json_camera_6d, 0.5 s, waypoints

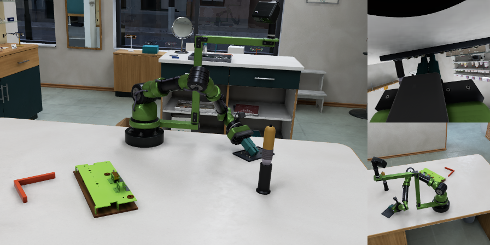R 284 118 1589, 50 71 -50, 80 -15 58, 6. Camera 612, 4 -95 -31
{"arm": {"position": [0.284, 0.118, 1.589], "rotation": [-0.337, 0.689, 0.642, 0.797, -0.153, 0.584], "gripper": 0.006}}

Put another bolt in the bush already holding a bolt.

{"arm": {"position": [0.167, 0.131, 1.431], "rotation": [-0.580, 0.735, 0.352, 0.627, 0.126, 0.769], "gripper": 0.000}}
